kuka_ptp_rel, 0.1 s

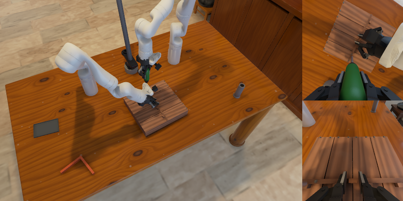R joints -9 46 -42 121 -48 13 120, 391 -9 850, -3 64 -77, 100 5 0, 28. L joints 26 23 -44 95 18 68 -103, 292 -19 1013, 1 -1 -100, 50 -87 1, 36. Camera 1078 -391 1966, -51 27 -82, 45 89 1

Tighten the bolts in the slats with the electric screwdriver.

L: PTP_REL {A1 0.13, A2 0.08, A3 0.06, A4 0.12, A5 0.06, A6 -0.18, A7 -0.13}
L: GRIP(0.0)
